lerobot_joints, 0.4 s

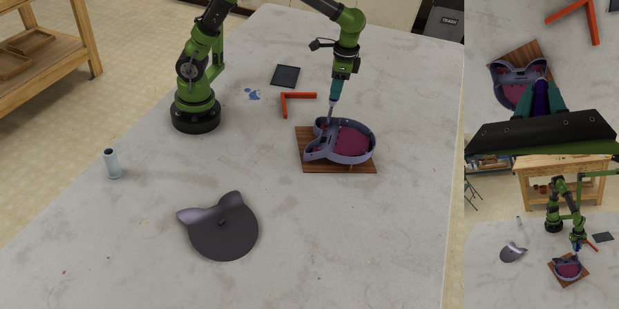R joints -17 23 1 93 -22 76 -15, 415 132 164, 0 0 -100, -21 98 0, 28. Camera 542 -841 811, -31 64 -70, 90 44 1
{"j1.pos": -16.9, "j2.pos": 22.7, "j3.pos": 1.2, "j4.pos": 93.1, "j5.pos": -22.1, "j6.pos": 75.9, "j7.pos": -15.4, "grip.pos": 29}

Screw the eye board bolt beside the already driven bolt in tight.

{"j1.pos": -16.8, "j2.pos": 22.8, "j3.pos": 1.3, "j4.pos": 93.8, "j5.pos": -21.3, "j6.pos": 74.3, "j7.pos": -15.0, "grip.pos": 0}
